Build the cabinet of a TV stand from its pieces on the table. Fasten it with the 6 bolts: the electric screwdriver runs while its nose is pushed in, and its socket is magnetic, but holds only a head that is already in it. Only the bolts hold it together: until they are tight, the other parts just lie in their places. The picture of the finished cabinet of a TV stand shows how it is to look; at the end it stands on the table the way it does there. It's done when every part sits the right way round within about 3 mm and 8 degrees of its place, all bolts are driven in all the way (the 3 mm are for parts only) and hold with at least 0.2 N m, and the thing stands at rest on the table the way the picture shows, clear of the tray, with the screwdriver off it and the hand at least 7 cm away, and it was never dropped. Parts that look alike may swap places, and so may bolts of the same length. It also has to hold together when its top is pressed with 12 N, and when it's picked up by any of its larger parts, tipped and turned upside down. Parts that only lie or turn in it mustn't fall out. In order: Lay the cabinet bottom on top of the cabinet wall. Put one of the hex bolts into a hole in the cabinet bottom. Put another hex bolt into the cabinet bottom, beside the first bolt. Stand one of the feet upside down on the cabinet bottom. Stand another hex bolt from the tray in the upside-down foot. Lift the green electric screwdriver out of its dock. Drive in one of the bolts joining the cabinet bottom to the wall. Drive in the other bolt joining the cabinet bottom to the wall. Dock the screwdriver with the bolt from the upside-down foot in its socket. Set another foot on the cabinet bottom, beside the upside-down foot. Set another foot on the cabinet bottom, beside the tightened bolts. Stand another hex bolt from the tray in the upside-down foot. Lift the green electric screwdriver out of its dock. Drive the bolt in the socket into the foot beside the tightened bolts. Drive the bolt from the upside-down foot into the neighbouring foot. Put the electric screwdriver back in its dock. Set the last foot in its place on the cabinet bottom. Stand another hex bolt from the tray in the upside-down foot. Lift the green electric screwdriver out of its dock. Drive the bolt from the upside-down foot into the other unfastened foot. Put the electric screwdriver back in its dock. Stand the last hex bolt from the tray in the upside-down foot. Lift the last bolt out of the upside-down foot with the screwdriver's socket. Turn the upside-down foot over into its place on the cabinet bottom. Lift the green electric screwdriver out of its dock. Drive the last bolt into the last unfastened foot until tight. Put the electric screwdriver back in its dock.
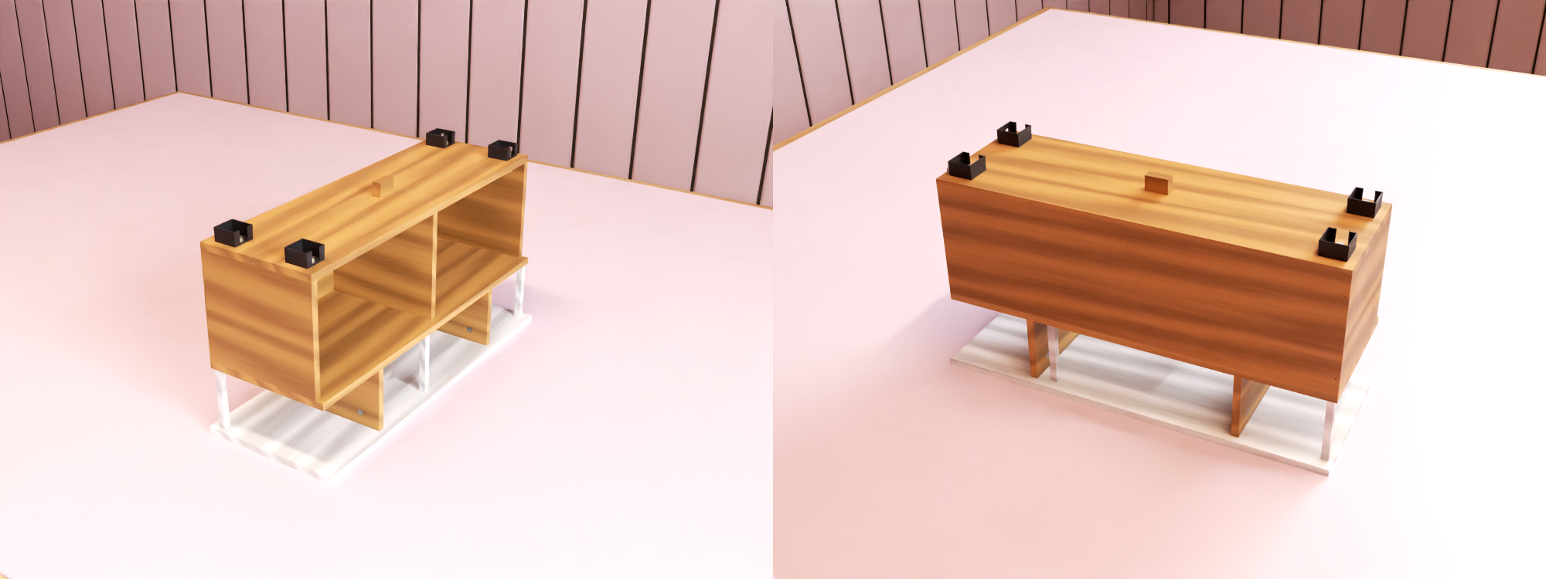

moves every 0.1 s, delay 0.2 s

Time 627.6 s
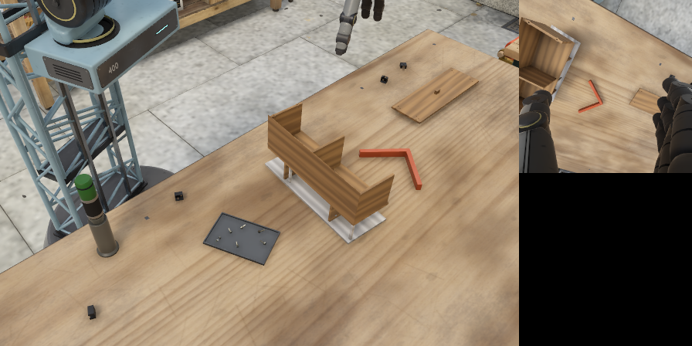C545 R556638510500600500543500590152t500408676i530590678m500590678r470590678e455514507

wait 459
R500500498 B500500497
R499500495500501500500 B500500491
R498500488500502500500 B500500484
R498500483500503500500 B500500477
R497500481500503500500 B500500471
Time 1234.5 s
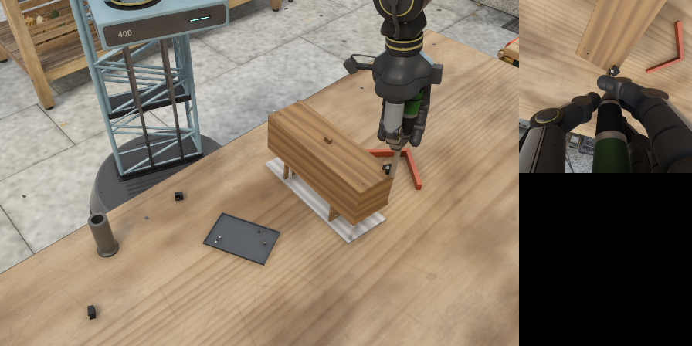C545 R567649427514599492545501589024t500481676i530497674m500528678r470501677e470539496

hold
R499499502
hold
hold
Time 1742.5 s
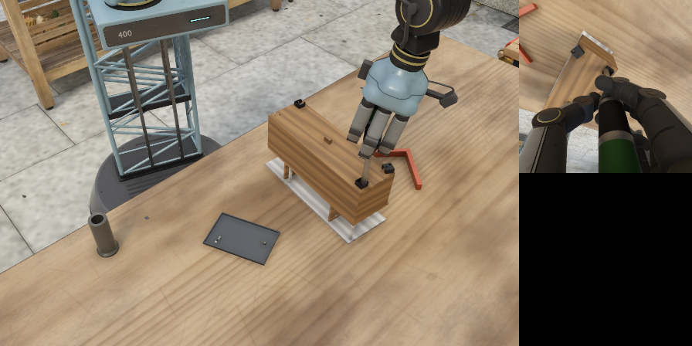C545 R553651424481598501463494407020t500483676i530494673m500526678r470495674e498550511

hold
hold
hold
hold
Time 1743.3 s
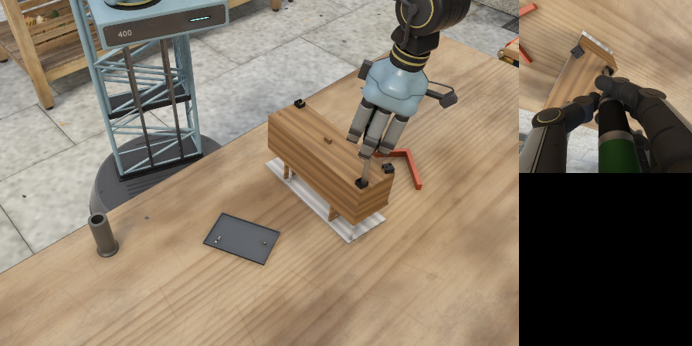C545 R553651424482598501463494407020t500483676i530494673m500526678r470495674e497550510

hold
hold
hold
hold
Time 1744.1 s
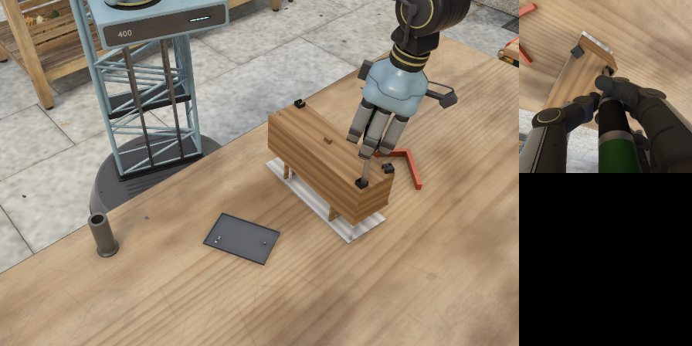C545 R553651424482598501463494407020t500483676i530494673m500526678r470495674e497550510

hold
hold
Rm500478492
hold
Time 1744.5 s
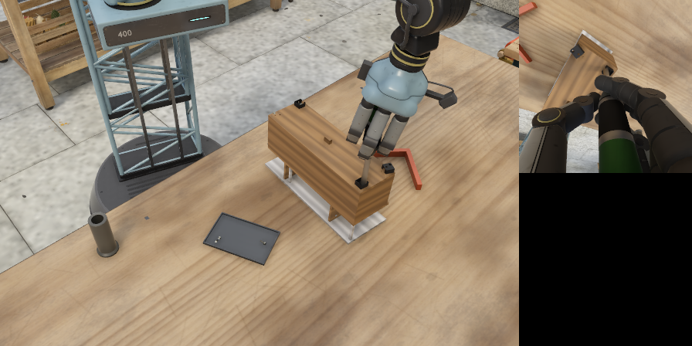C545 R553651424481598501463494407019t500483676i530494673m500526678r470495674e497550510

hold
hold
hold
hold
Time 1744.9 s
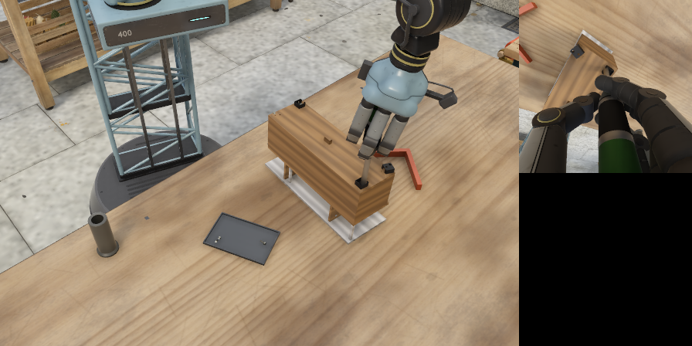C545 R553651424481598501463494407019t500483676i530494674m500526678r470495674e497550510

hold
hold
hold
hold
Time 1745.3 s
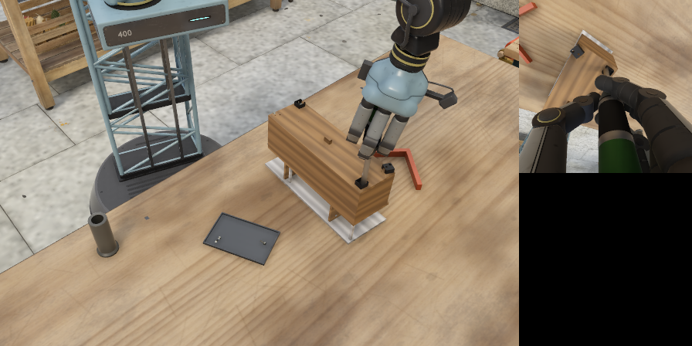C545 R553651424481598501463494407019t500483676i530494673m500526678r470495674e497550510

hold
hold
hold
hold
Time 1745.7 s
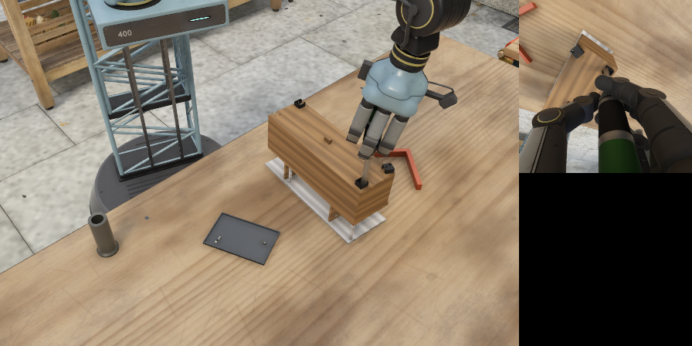C545 R553651424481598501463494407019t500483676i530494674m500526678r470495674e497550510

hold
hold
hold
hold
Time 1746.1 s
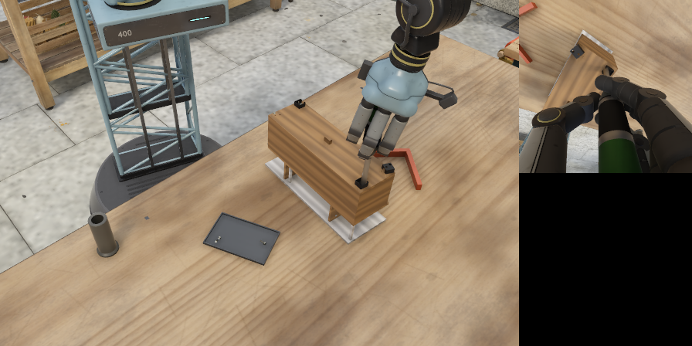C545 R553651424481598501463494407019t500483676i530494674m500526678r470495674e497550510

hold
hold
hold
hold
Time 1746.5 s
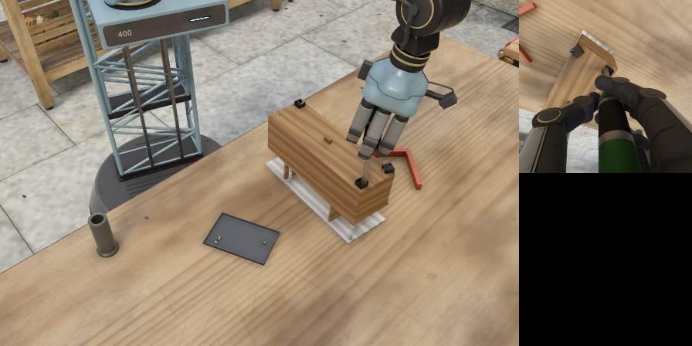C545 R553651424481598501463494407019t500483676i530494674m500526678r470495674e497550510

hold
hold
hold
hold
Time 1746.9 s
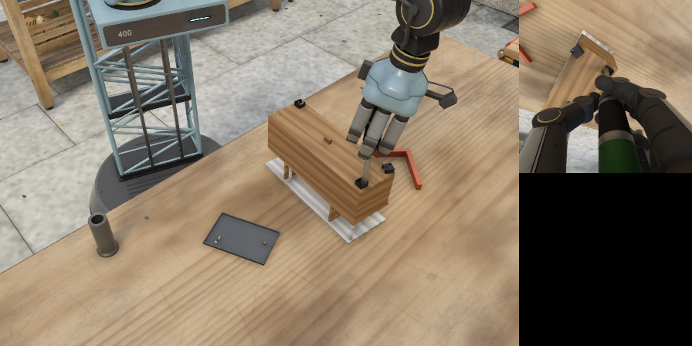C545 R553651424481598501463494407019t500483676i530494674m500526678r470495674e497550510

hold
hold
hold
hold
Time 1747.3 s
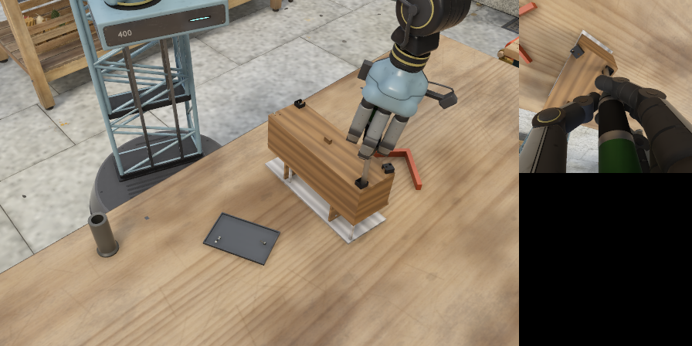C545 R553651424481598501463494407019t500483676i530494674m500526678r470495674e497550510

hold
hold
hold
hold
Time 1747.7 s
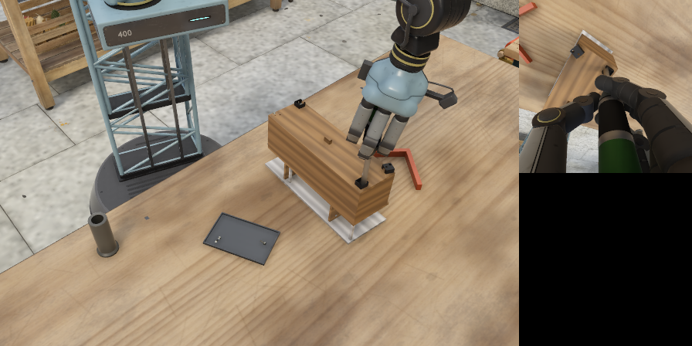C545 R553651424481598501463494407019t500483676i530494674m500526678r470495674e497550510

hold
hold
R500504501
hold
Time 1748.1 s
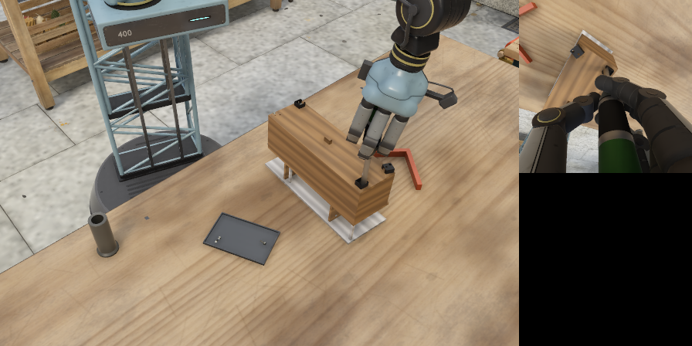C545 R553651424481598501463494407019t500483676i530494674m500526678r470495674e497550510

R500504500
R500505500
hold
hold
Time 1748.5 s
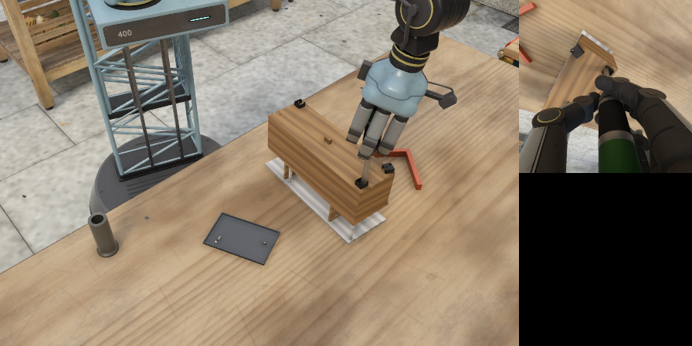C545 R553651424481598501463494407019t500483676i530494674m500526678r470495674e497550510

hold
R501505500
hold
hold
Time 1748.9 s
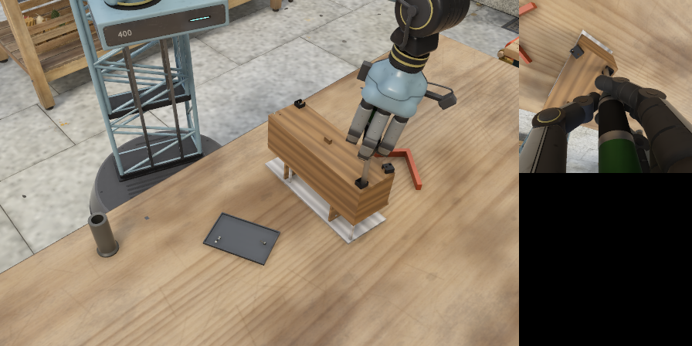C545 R553651424481598501463494407019t500483676i530494674m500526678r470495674e497550510

hold
hold
hold
hold
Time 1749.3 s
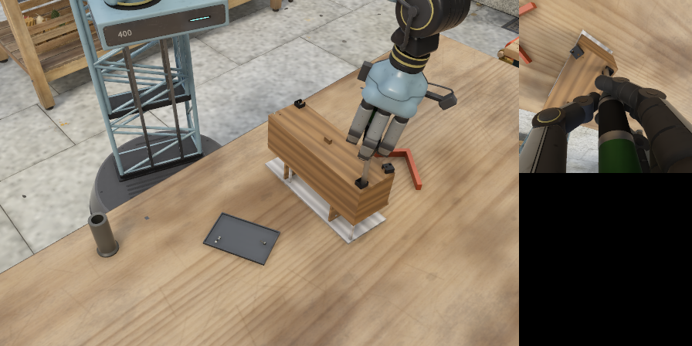C545 R553651424481598501463494407019t500483676i530494674m500526678r470495674e498550510

Re497500498
hold
hold
hold
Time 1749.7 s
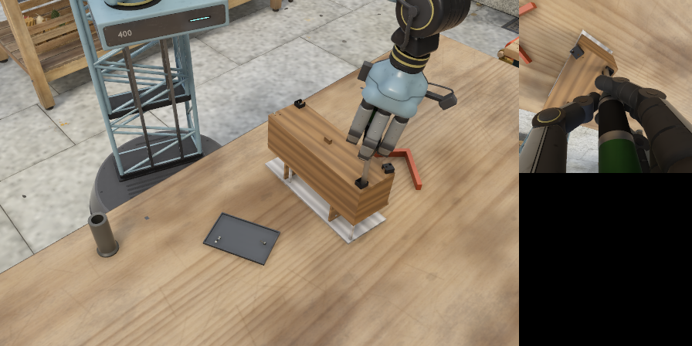C545 R553651424481598501463494407019t500483676i530494674m500526678r470495674e497550510

hold
hold
hold
hold
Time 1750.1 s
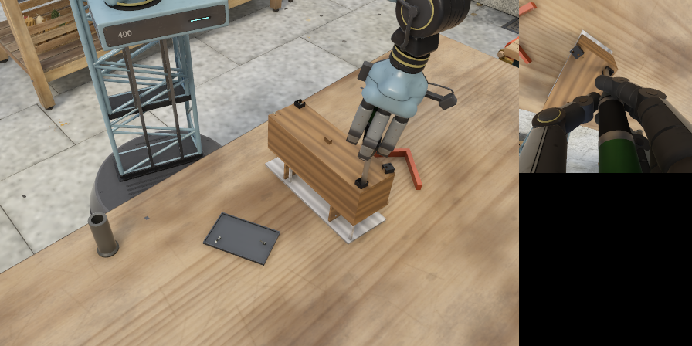C545 R553651424481598501463494407019t500483676i530494674m500526678r470495674e497550510

hold
hold
hold
hold
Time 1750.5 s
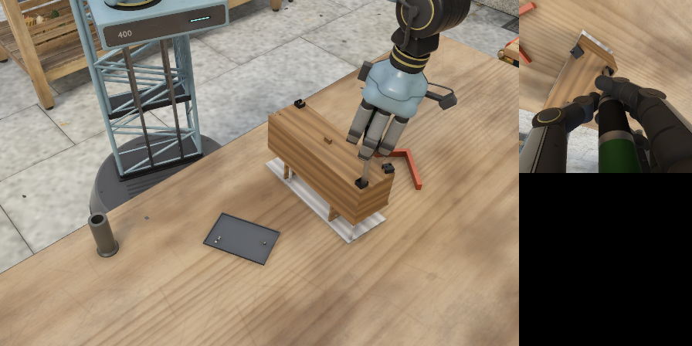C545 R553651424481598501463494407019t500483676i530494674m500526678r470495674e497550510

hold
hold
hold
hold
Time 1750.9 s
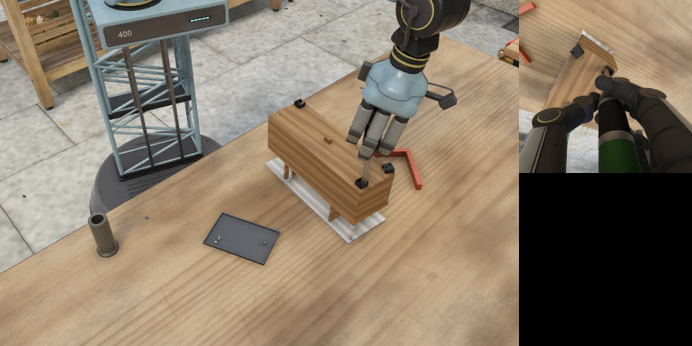C545 R553651424481598501463494407019t500483676i530494674m500526678r470495674e497550510

hold
hold
hold
hold
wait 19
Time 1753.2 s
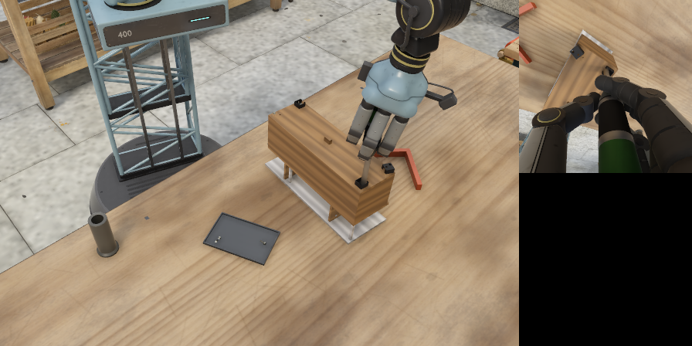C545 R553651424481598501463494407019t500483676i530494674m500526678r470495674e497550510

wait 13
R500505500
hold
hold
hold
hold
hold
hold
hold
R500506500
hold
hold
hold
hold
hold
Re498500497
hold
hold
hold
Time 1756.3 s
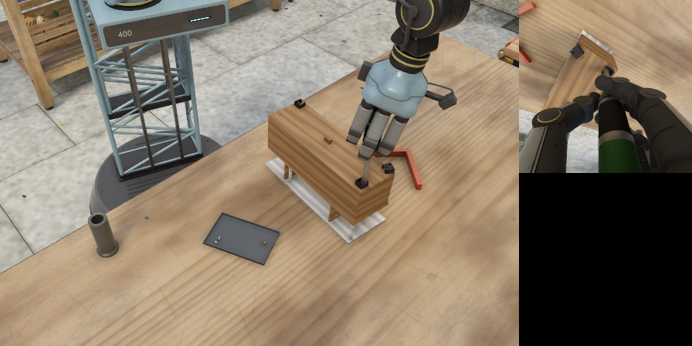C545 R553651424481598501463494407019t500483676i530494674m500526678r470495674e496550509

hold
hold
hold
hold
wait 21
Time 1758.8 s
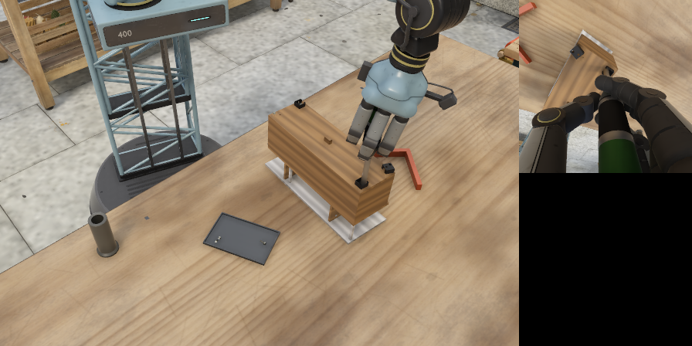C545 R553651424481598501463494407019t500483676i530494674m500526678r470495674e496550509

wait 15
R500504500
R500500500
R500497500
R500498500
hold
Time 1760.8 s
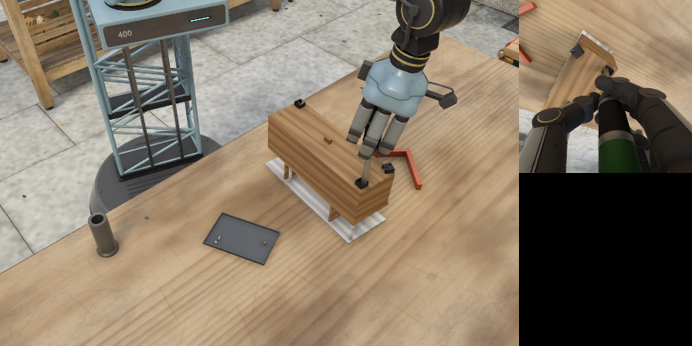C545 R553650424481598501463494407019t500483676i530494674m500526678r470495674e496549509

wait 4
R500501500
R500503500
R500504500
R500504500
hold
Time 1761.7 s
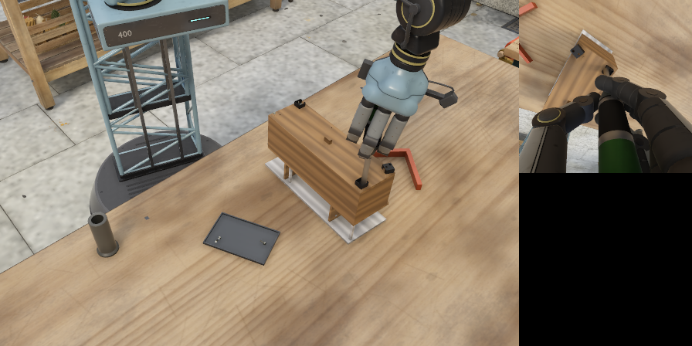C545 R553651424481598501463494407019t500483676i530494674m500526678r470495674e496549509

R500504500
Ri500501501
R500504500
R500504500
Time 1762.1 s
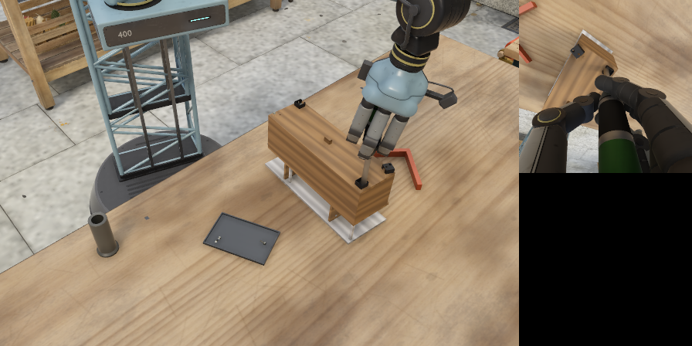C545 R553651424481598501463494407019t500484676i530494673m500526678r470495674e496550509

hold
R500505500
hold
hold
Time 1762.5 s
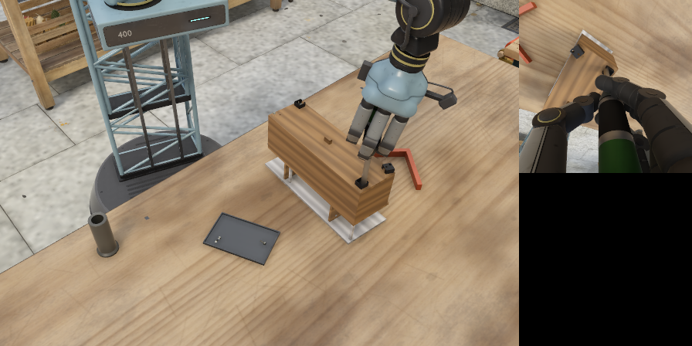C545 R553651424481598501463494407019t500484676i530494674m500526678r470495674e496550509

hold
hold
hold
R500505500
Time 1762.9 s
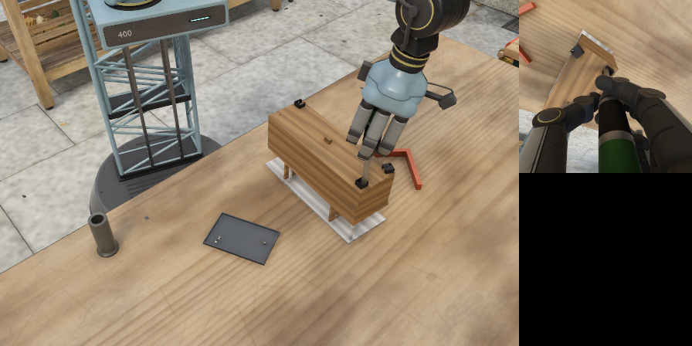C545 R553651424481598501463494407019t500484676i530495674m500526678r470495674e496550509

Ri500499500
hold
R500505499500500500500
Ri500500499
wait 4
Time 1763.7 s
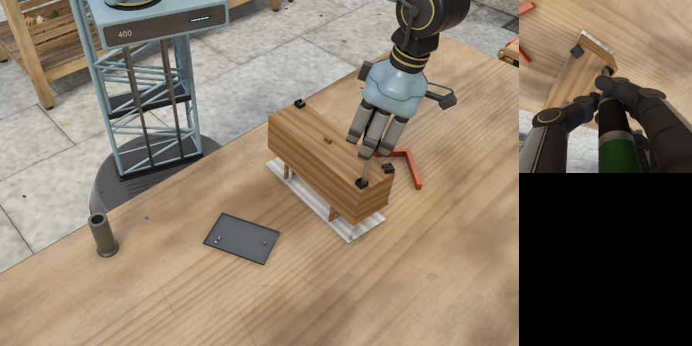C545 R553651424481598501463494407019t500484676i530494673m500526678r470495674e496550509

R500504500
hold
R500505500
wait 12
Ri500500501
hold
hold
hold
hold
Ri500500499
hold
Re494499493
hold
hold
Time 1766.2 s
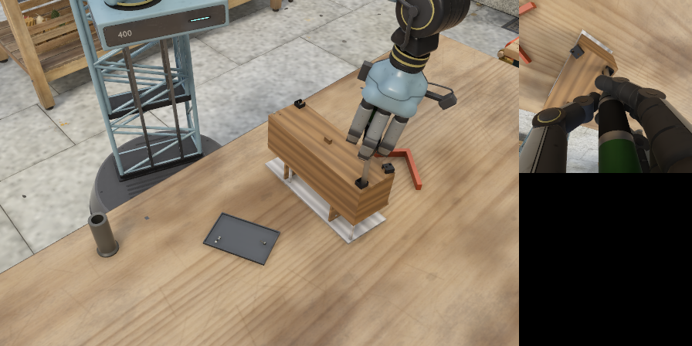C545 R553651424481598501463494407019t500484676i530494673m500526678r470495674e496549508

hold
hold
hold
hold
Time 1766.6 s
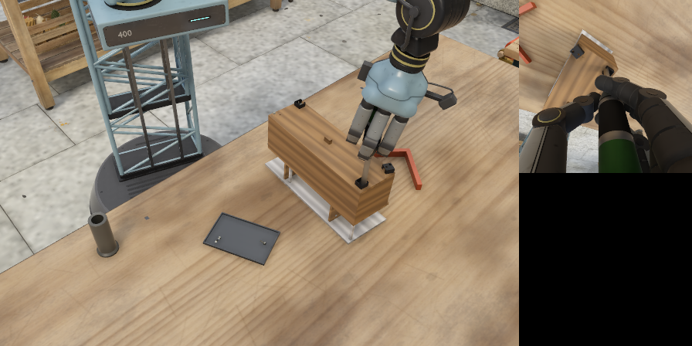C545 R553651424481598501463494407019t500484676i530494673m500526678r470495674e495549508

hold
Ri500500501
hold
hold
hold
hold
hold
Ri500500499
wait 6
Ri500500501
hold
hold
hold
hold
hold
Ri500500499
hold
hold
hold
hold
hold
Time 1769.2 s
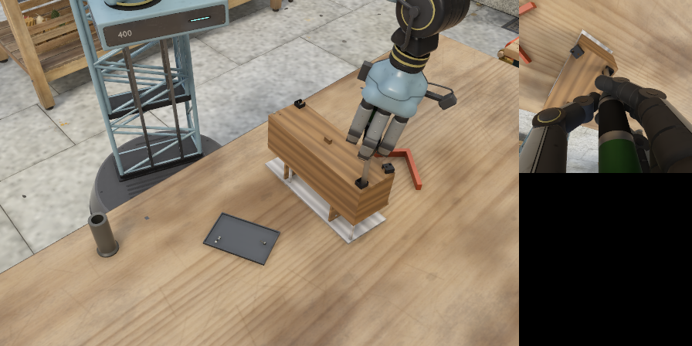C545 R553651424481598501463494407019t500484676i530494673m500526678r470495674e495549508

hold
hold
Ri500500501
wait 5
Ri500500499
hold
R500504500
R499500500
R497497499501500499500
R493497496503500495500
R489500492506500490500
R485501489510500486500
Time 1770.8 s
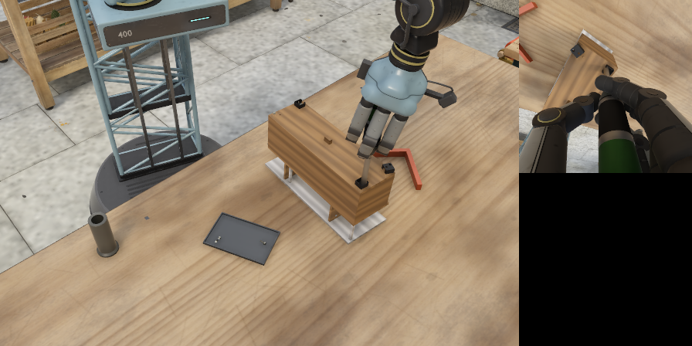C545 R552650424483599503463496407019t500484676i530494673m500526678r470495674e493548507

R483503487511500484500i500500501
R482505486512501484500
R483506488512501484500
R485507489511500485500
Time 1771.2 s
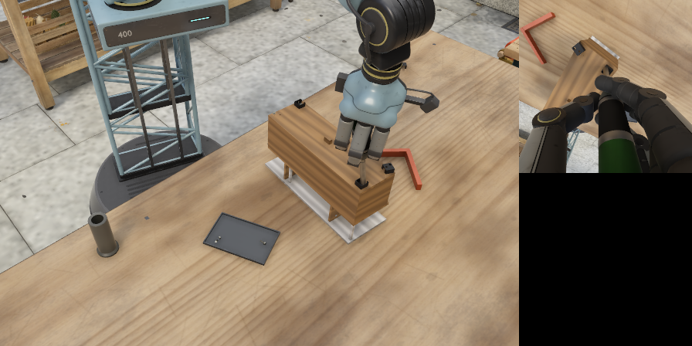C545 R547651420503599517464517408019t500483676i530494674m500525678r470495674e481545497

R487506491509500487500
R492503495
R496500497
R498497499500500500500
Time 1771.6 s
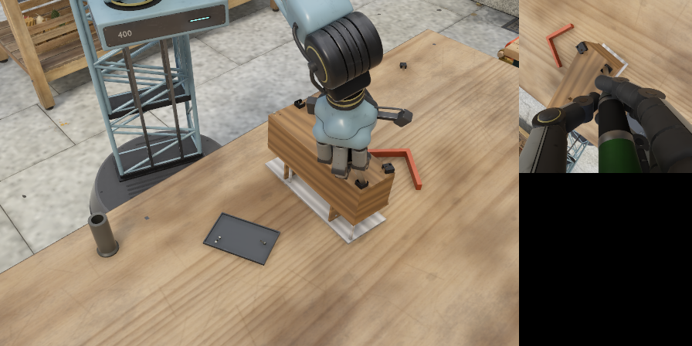C545 R542653417520594528468533411019t500483676i530494674m500525678r470495674e472546489

R498495499
R497494499
R498493499
R498493499
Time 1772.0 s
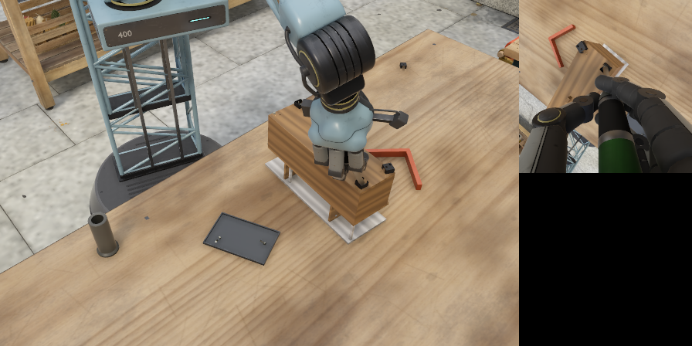C545 R541652416520594529468534412019t500483676i530494674m500525678r470495674e470546488

R497493498
hold
hold
hold
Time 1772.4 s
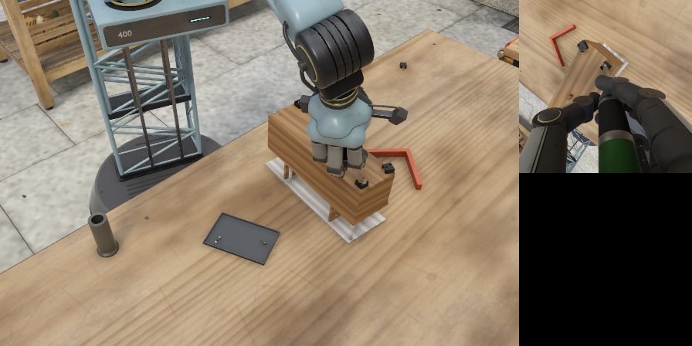C545 R540650415520594529468534412019t500483676i530494674m500525678r470495674e469545488

hold
hold
hold
Ri500500499
hold
hold
hold
hold
hold
hold
hold
hold
hold
hold
hold
hold
hold
hold
hold
hold
hold
Ri500500501
hold
hold
hold
hold
hold
hold
hold
hold
hold
Ri500500499
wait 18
Ri500500501
hold
hold
hold
hold
hold
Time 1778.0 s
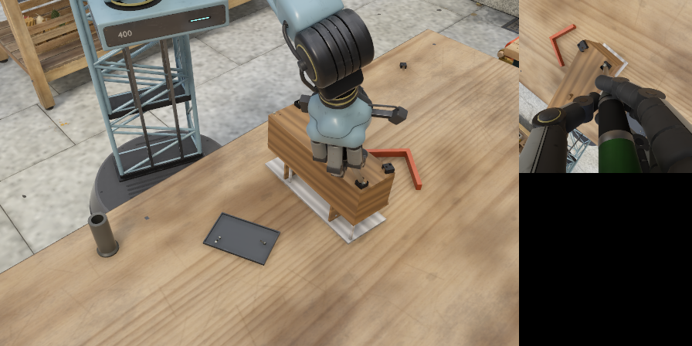C545 R540650415520594529468534412019t500483676i530494674m500525678r470495674e469545488

hold
R498495500
R495490499
R484490499
R471494498499500500500
R458499498498498501500i500500499
R451501499497497502500
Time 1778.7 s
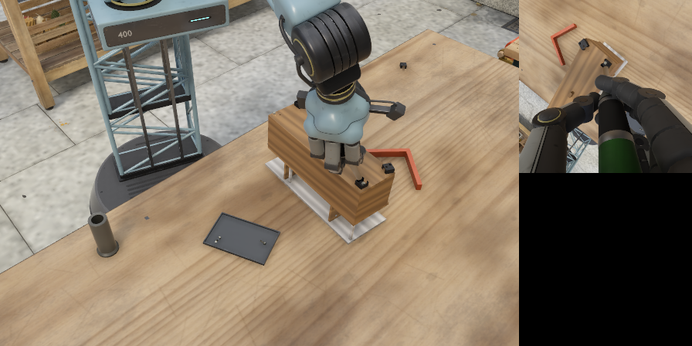C545 R536647415520594529468534411019t500483676i530494674m500525678r470495674e466542490

R449502500496495504500
R449501499496494505500
R450501499495493505500
R449501499495493505500
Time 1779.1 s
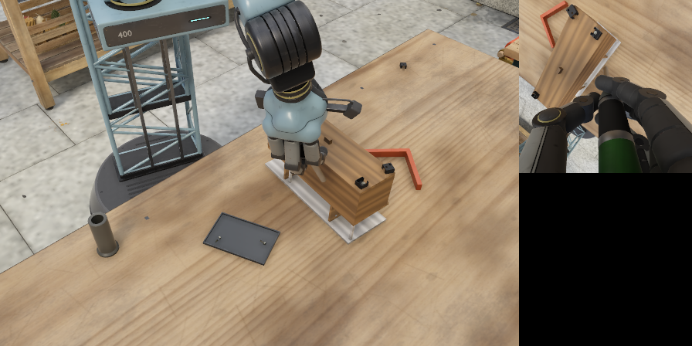C545 R517648415516595525472529409019t500483676i530494673m500525678r470495674e458534493

R448501499494493506500
R449502498494493506500
R451502498494493506500
R450501498495494506500
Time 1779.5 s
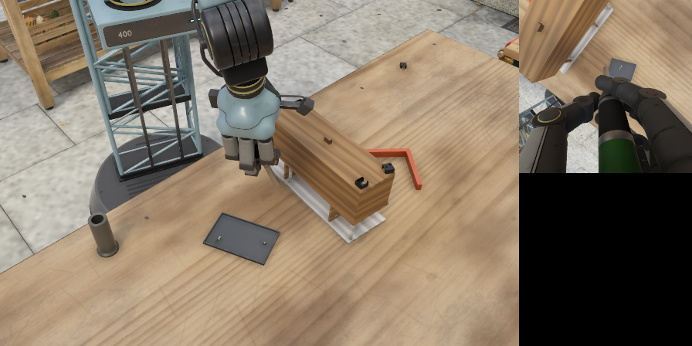C545 R495649414507598519479520404019t500483676i530494673m500525678r470495674e452528498

R450502499495494505500
R449503499494493505500
R448504500494493506500
R449503501494493506500
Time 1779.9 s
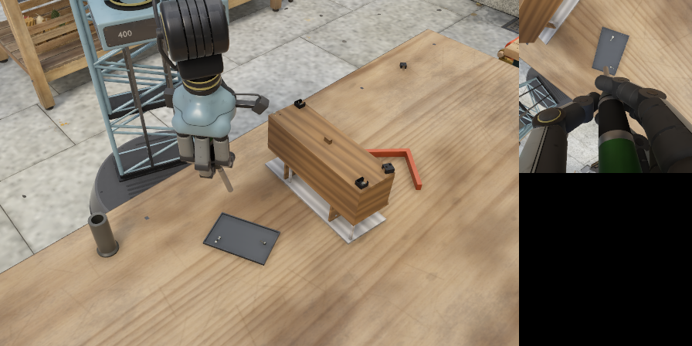C545 R475651414499599512487512402019t500483676i530494673m500525678r470495674e446523502

R450503501494493505500
R449503501494493505500
R448503500495494506500
R449504500495494506500
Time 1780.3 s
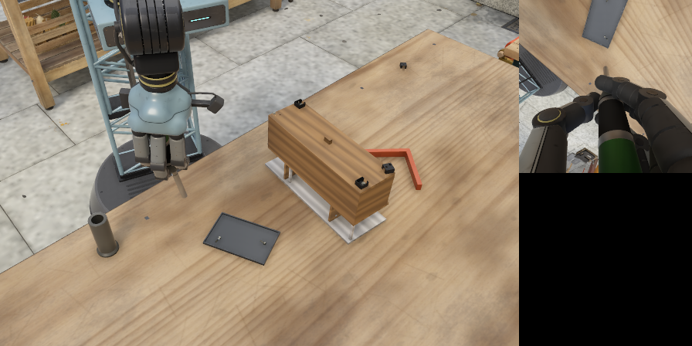C545 R456653414492600505495504400019t500483676i530494673m500525678r470495674e442519505

R449503499495494505500
R449502500495494504500
R452504499496496503500
R456508499497498502500i500500501
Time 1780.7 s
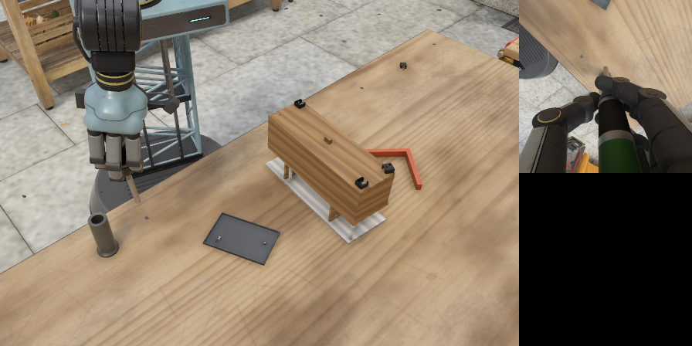C545 R432655414485599496505496400019t500483676i530494673m500525678r470495674e435516509

R468511499
R482512499
R495513500
R500513500
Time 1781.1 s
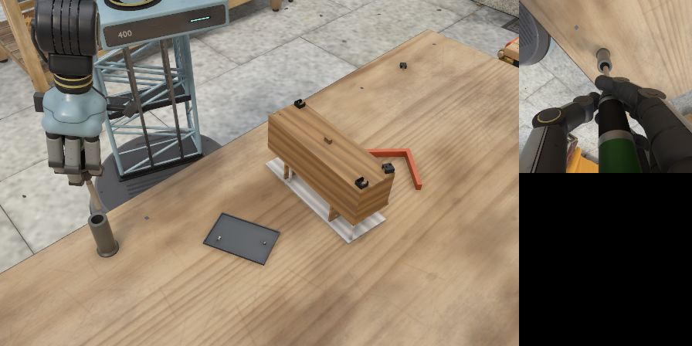C545 R416659413483598492508493401019t500483676i530494674m500525678r470495674e430516507

R500508500
R500503500
hold
hold
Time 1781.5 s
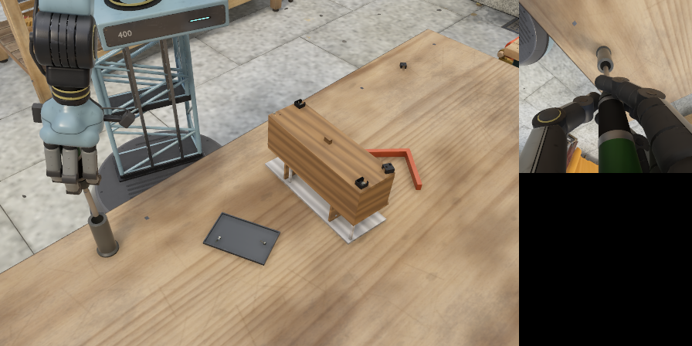C545 R416663413482598492508494401019t500483676i530494674m500525678r470495674e431518505

hold
hold
hold
hold
Ri500500499
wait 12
R500500500
R500501500500499500500
R500503500
